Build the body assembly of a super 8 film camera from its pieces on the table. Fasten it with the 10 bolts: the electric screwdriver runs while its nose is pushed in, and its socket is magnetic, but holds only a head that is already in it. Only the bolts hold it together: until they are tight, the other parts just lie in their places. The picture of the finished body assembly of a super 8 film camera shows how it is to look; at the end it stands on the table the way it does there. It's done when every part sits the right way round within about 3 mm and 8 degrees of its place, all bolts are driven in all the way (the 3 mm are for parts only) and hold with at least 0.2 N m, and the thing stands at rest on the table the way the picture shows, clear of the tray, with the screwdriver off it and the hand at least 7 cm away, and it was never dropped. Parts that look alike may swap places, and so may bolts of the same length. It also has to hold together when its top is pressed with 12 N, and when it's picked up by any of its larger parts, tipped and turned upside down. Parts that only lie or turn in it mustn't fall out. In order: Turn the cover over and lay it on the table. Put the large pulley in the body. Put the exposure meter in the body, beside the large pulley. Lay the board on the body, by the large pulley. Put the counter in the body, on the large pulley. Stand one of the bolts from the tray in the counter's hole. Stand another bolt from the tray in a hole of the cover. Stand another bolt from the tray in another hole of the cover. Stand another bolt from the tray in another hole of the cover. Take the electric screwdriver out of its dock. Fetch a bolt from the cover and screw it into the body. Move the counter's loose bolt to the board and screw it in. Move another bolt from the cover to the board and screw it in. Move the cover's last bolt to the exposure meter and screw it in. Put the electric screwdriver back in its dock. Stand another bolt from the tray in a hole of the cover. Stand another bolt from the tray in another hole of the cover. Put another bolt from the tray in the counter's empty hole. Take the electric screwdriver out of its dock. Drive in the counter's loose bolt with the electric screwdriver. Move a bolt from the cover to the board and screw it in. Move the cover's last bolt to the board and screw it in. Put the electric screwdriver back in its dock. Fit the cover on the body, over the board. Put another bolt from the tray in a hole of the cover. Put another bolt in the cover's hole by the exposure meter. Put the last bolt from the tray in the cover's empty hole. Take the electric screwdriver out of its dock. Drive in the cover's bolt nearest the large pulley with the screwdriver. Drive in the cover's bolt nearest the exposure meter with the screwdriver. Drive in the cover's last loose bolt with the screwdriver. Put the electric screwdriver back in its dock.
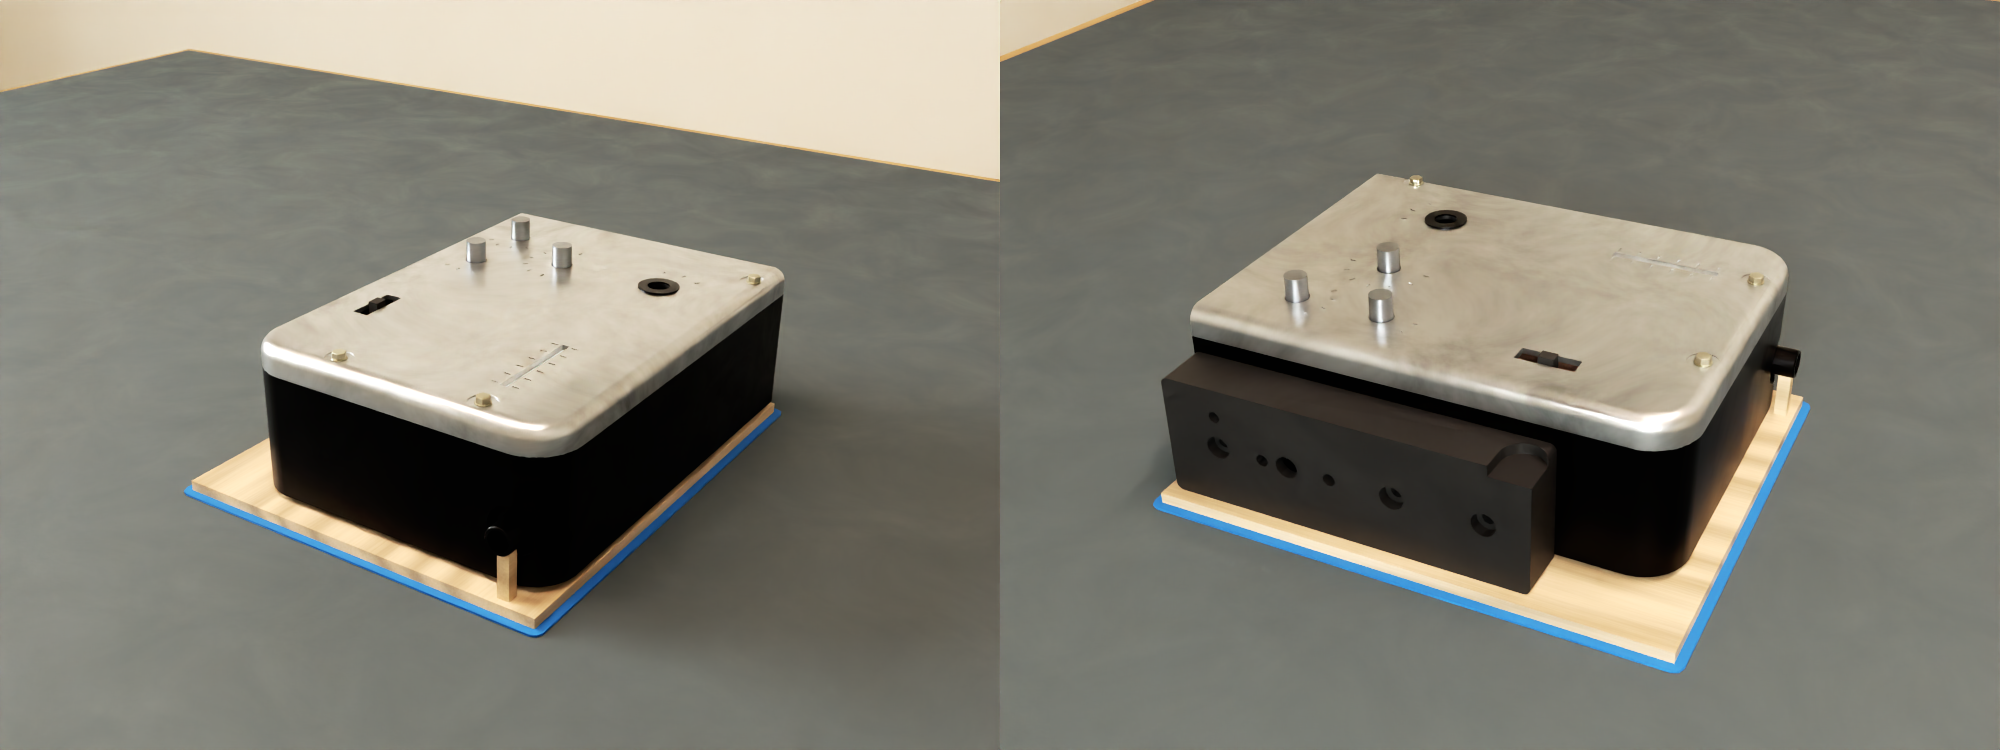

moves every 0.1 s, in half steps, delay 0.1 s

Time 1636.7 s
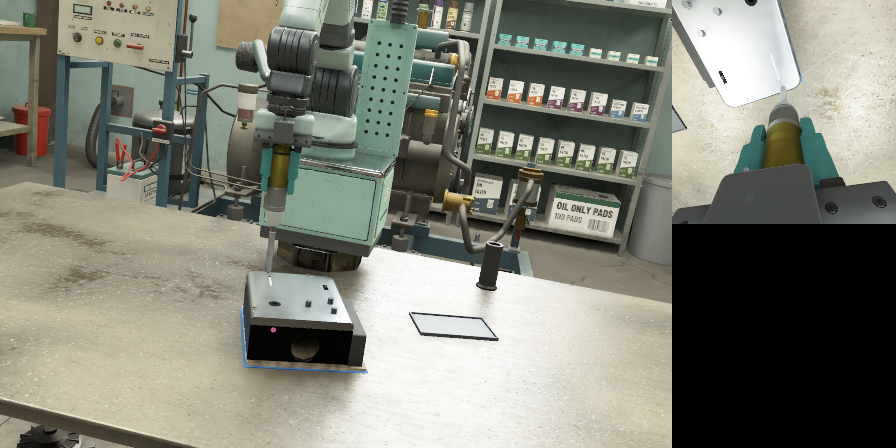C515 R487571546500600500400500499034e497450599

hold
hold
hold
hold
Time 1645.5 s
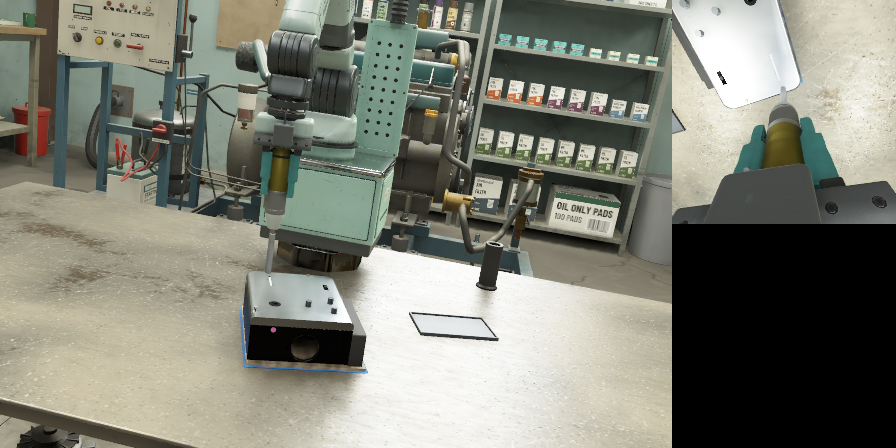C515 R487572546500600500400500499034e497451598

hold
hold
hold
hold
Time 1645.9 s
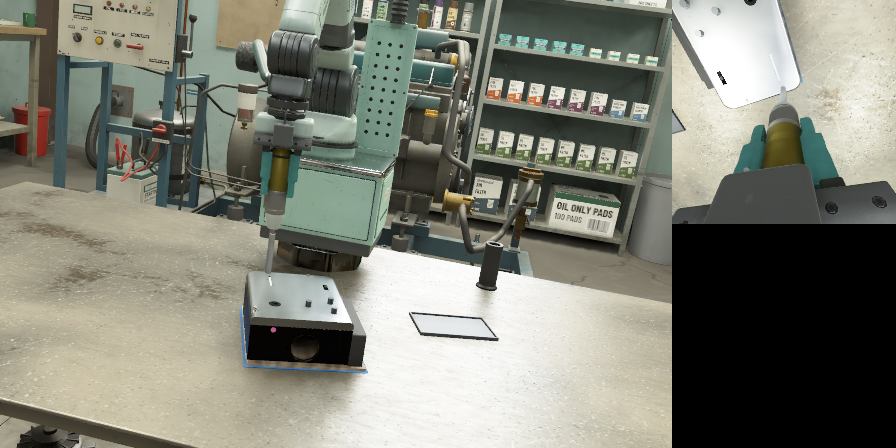C515 R487572546500600500400500499034e497451598

hold
hold
hold
hold
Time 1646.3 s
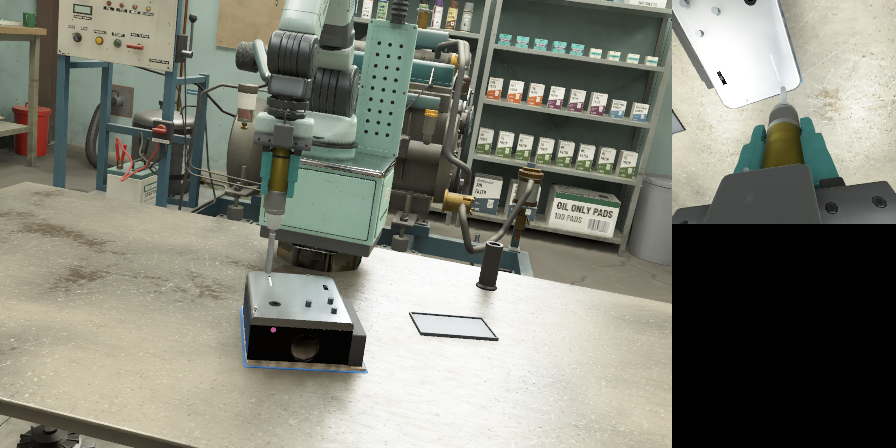C515 R487572546500600500400500499034e497451598

R499506502
R499502502
R499498502
R500492500
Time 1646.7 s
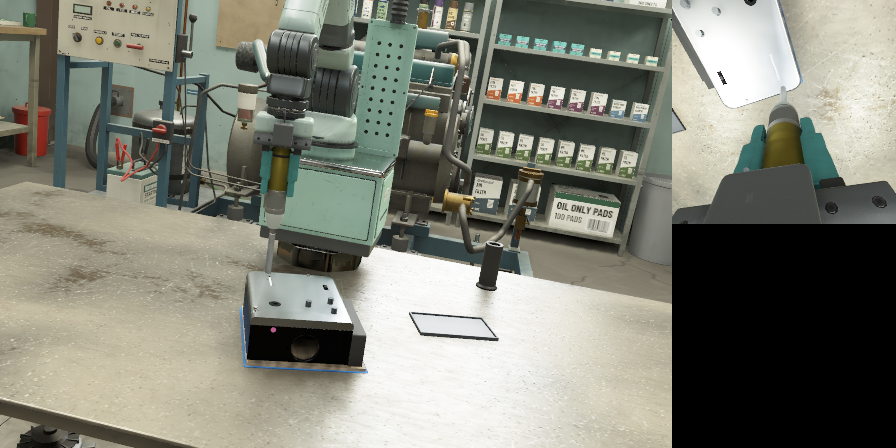C515 R487572546500600500400500499034e497451598

R500484496
R498476488
R498470469
R498474452
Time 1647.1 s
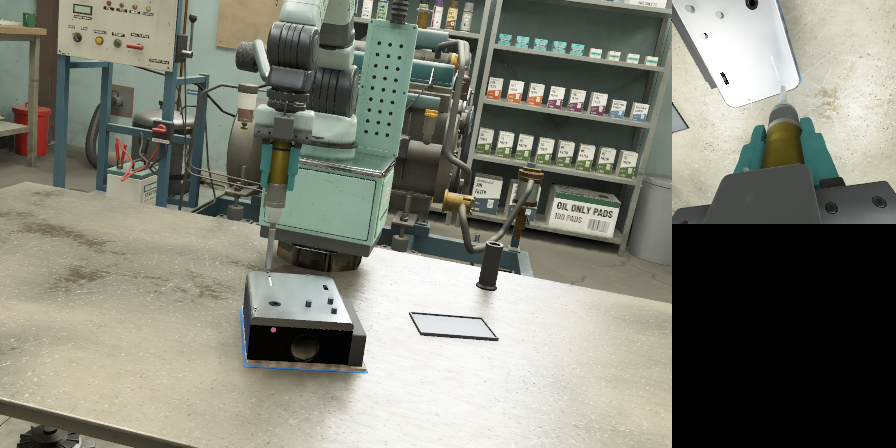C515 R487568543500600500400500499034e497450599

R499482430
R499490413
R499496404
R497498397
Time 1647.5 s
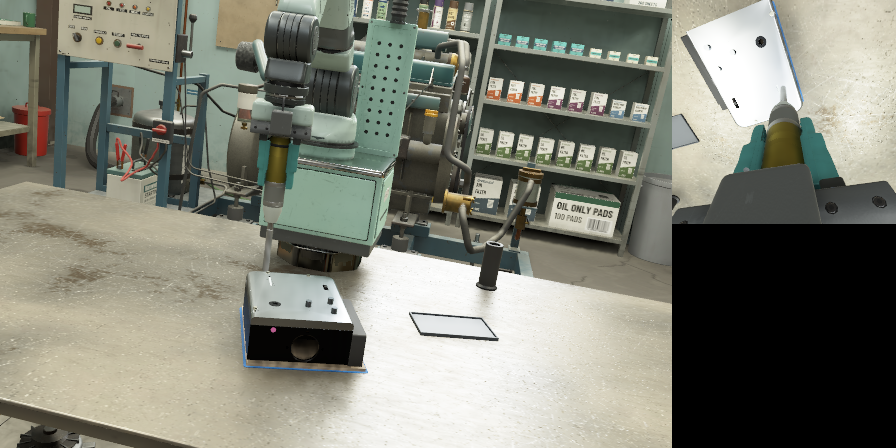C515 R487565525500600501400500499034e496456589

R497498399
R497498403
R498500417
R497504434
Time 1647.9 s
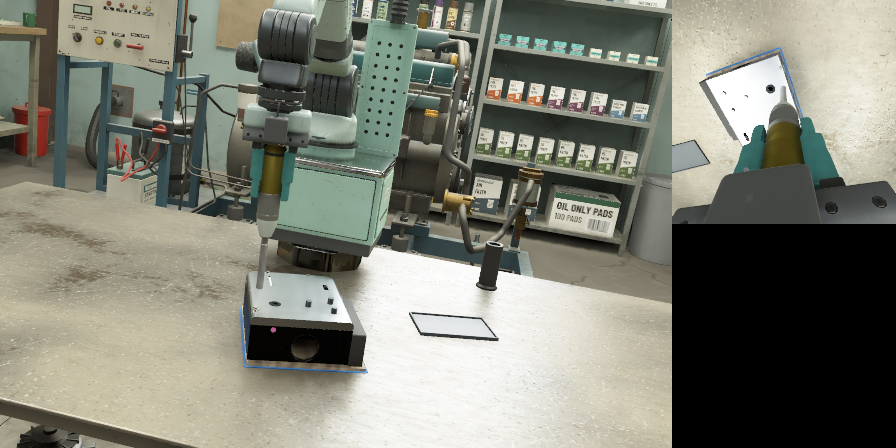C515 R486565505500600501400500499034e495467575

R499506456
R502506475
R502502490
hold
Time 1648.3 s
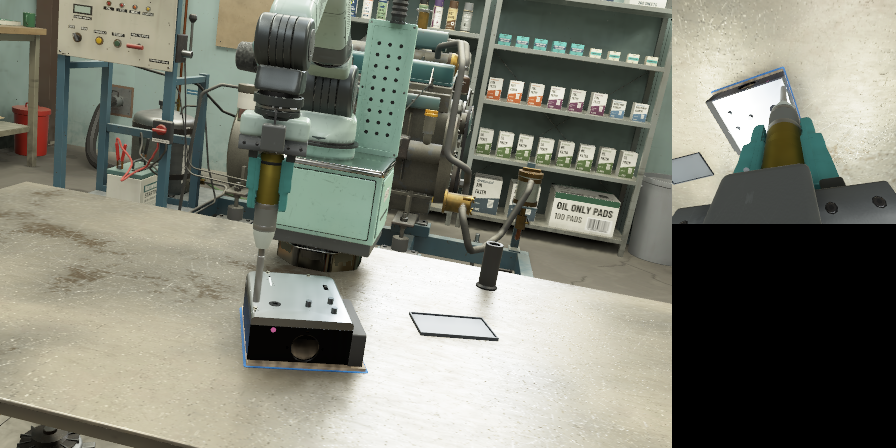C515 R486567499500600500400500499034e495472571

hold
hold
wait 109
R498500504
R499502508
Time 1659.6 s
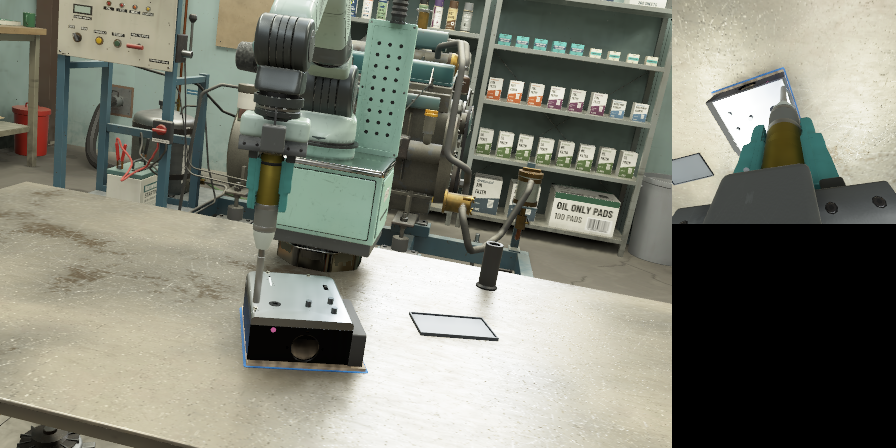C515 R486567499500600500400500499034e495471571

R501504509
R501504509
R499504508
R498504506
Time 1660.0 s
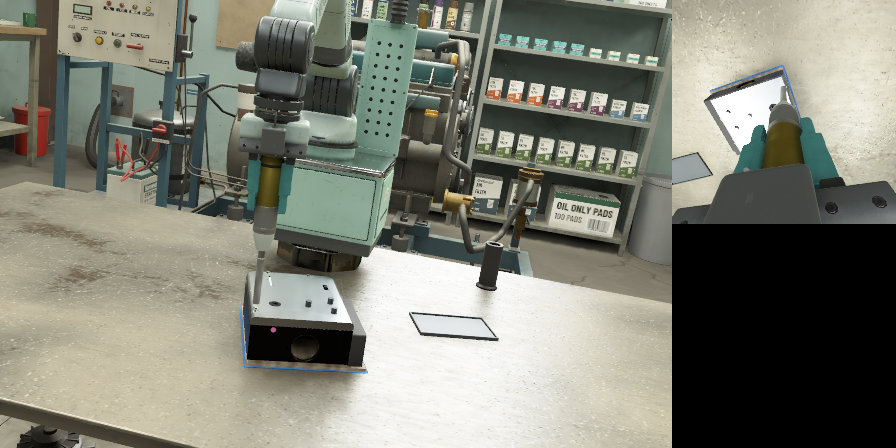C515 R486568501500600500400500499034e495471572

R498506504
R502506501
R500504500
R500504500
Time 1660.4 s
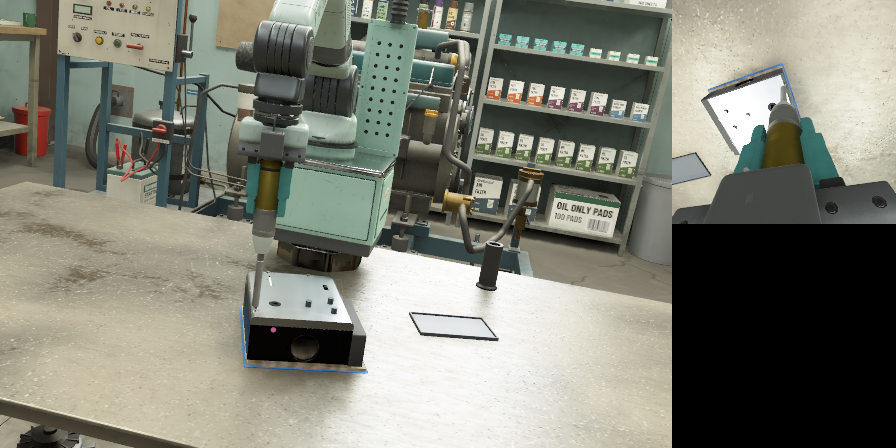C515 R486570501500600500400500499034e495471572

R499506502
R501508503
R501508503
hold
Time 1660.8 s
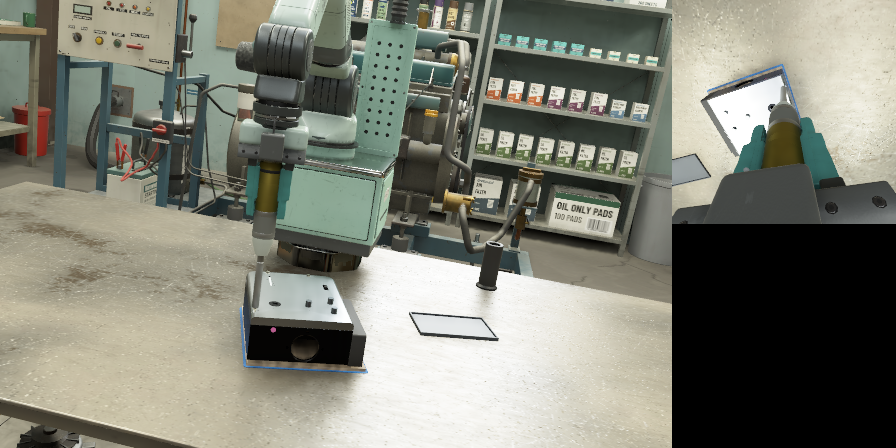C515 R486570501500600500400500499034e495471572

R499508502
hold
hold
R501506503
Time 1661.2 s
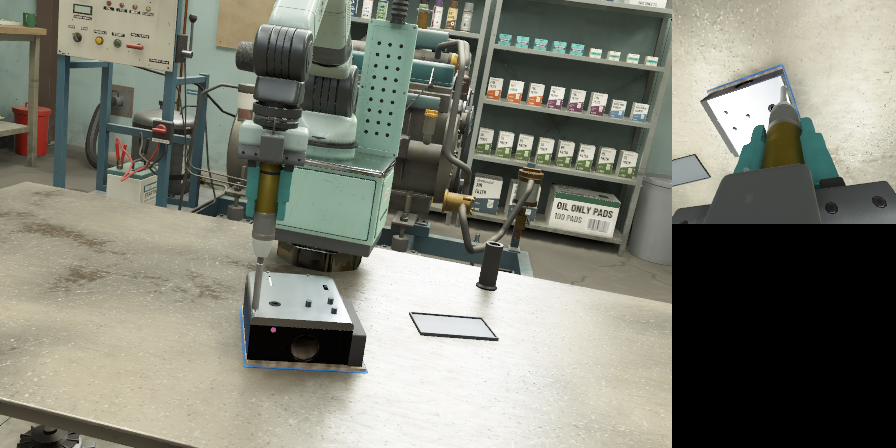C515 R486571501501600500400501499034e495471572

hold
hold
R501508503
hold
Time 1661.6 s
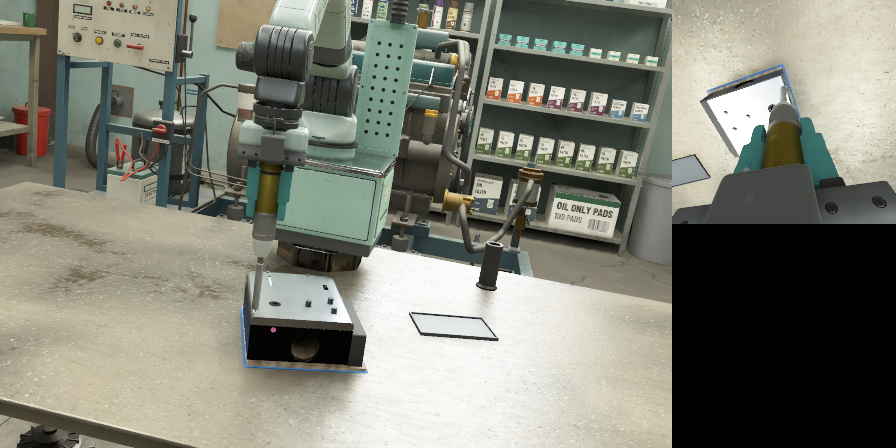C515 R486571501500600500400500499034e495471572

hold
hold
R500508504
hold
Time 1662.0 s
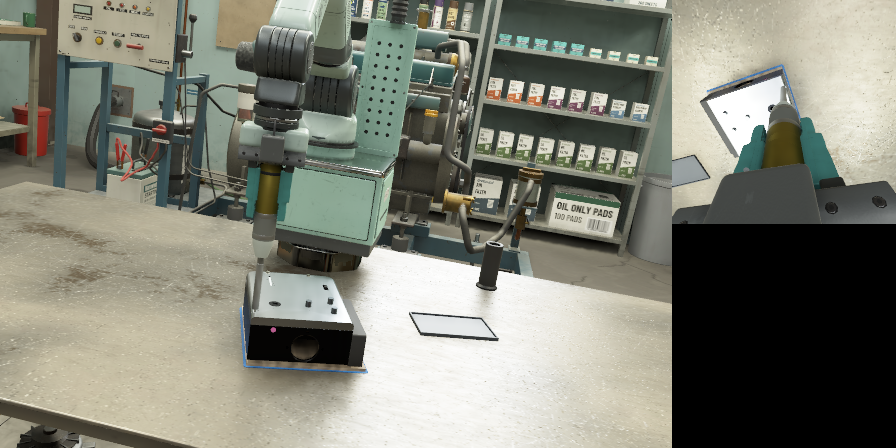C515 R486571501500600499400500499034e495471572

hold
R501508503
hold
hold
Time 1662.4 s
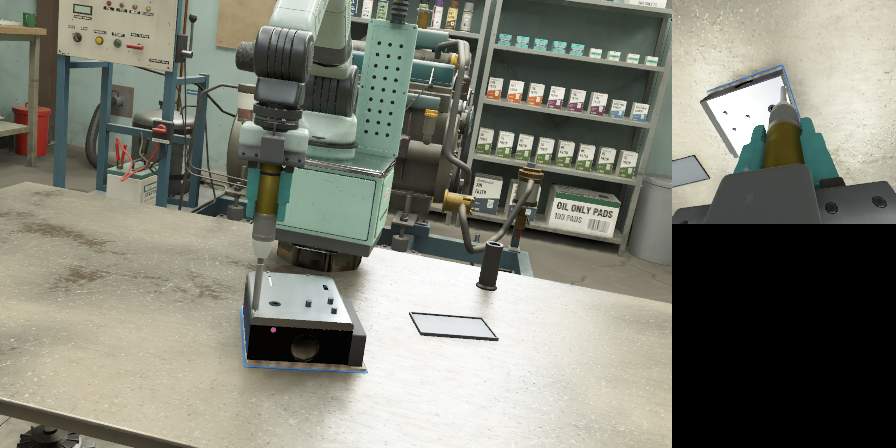C515 R486571501500600499400500499034e495471572

R501508503
hold
hold
R498508504
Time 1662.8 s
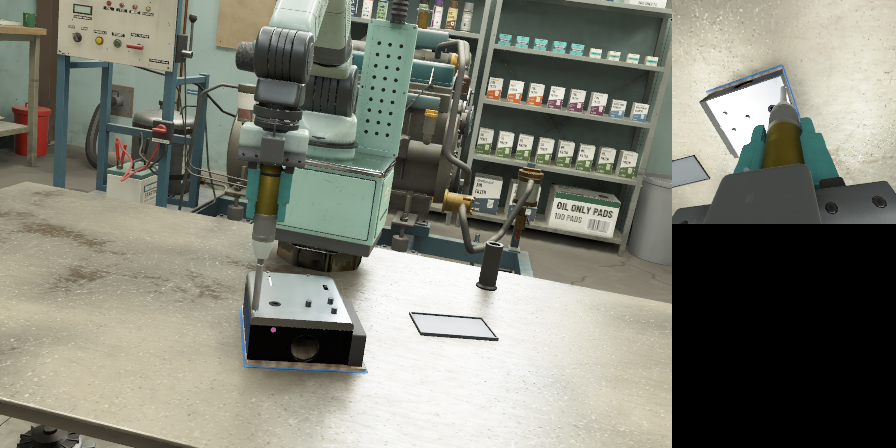C515 R486571501500600499400500499034e495471572

hold
R500508504
hold
R501508503
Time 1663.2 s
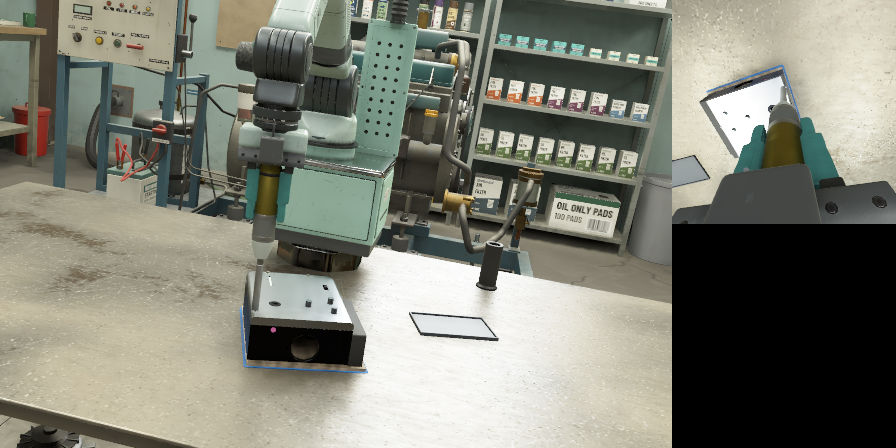C515 R486571501500600499400500499034e495471572

R501510503
hold
hold
hold
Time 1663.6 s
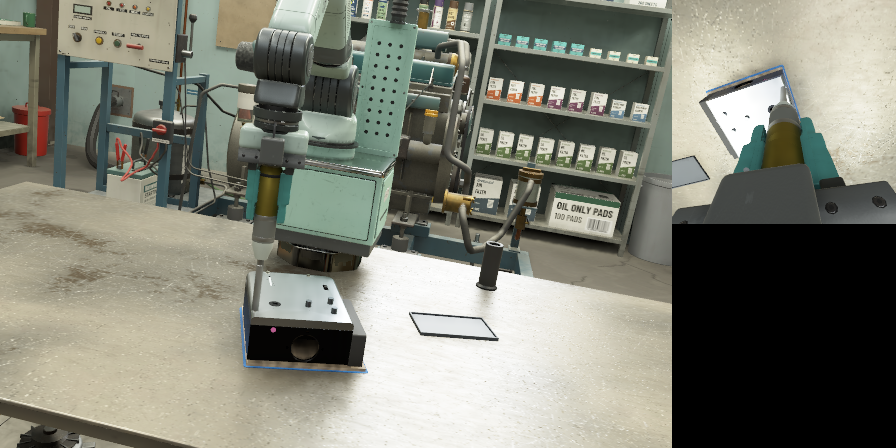C515 R486572501500600499400500499034e495471571

R500510504
hold
hold
hold
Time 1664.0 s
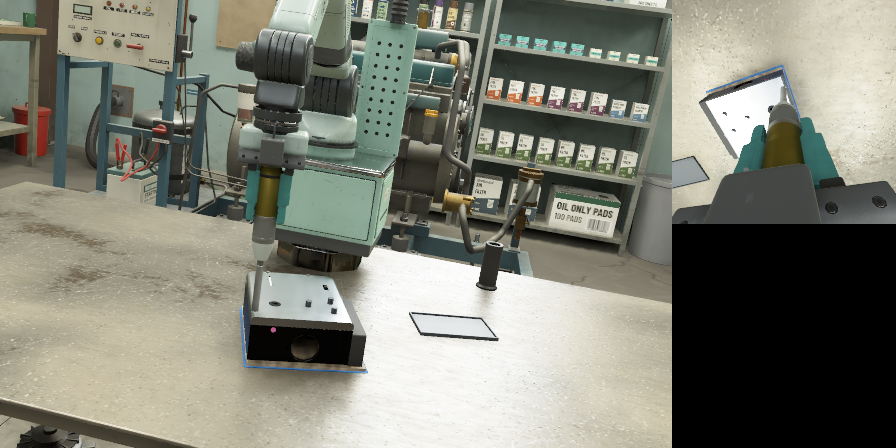C515 R486572501500600499400500499034e495471571

hold
hold
hold
hold
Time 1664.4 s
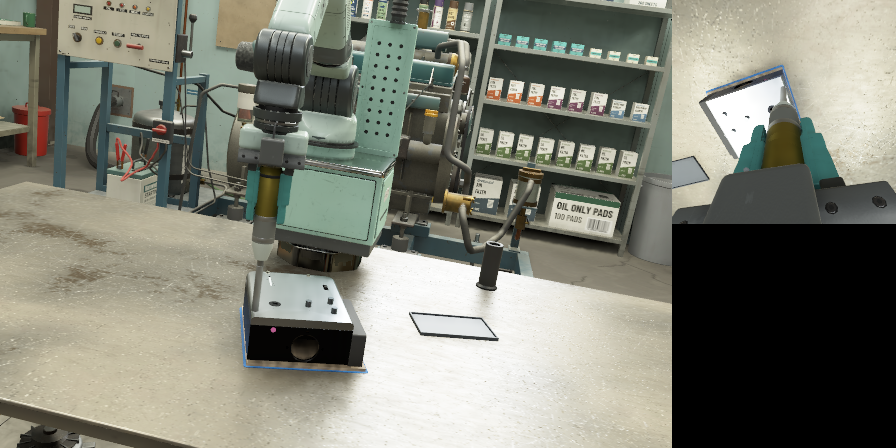C515 R486572501500600499400500499034e495471571

hold
hold
hold
hold
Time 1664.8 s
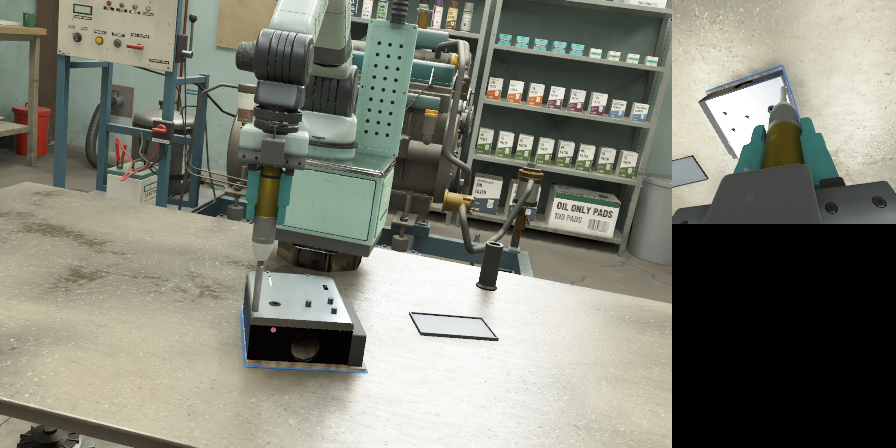C515 R486572501500600499400500498034e495471571

hold
hold
hold
hold
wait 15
